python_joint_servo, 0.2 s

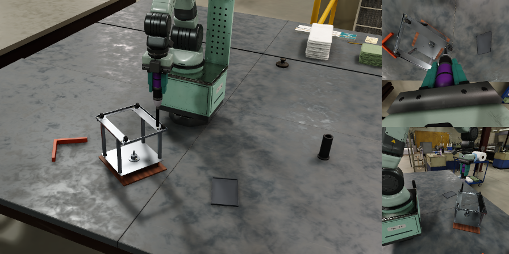R joints -7 17 4 106 -1 56 0, 428 48 347, 0 0 -100, -21 98 0, 33. Camera 1627 648 1026, -79 -31 -53, -39 92 4
arm.servo_j([-0.122, 0.300, 0.072, 1.855, -0.026, 0.984, -0.004])
arm.gripper.move(0.033)

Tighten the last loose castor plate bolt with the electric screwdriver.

arm.servo_j([-0.121, 0.300, 0.072, 1.860, -0.024, 0.980, -0.005])
arm.gripper.move(0.000)
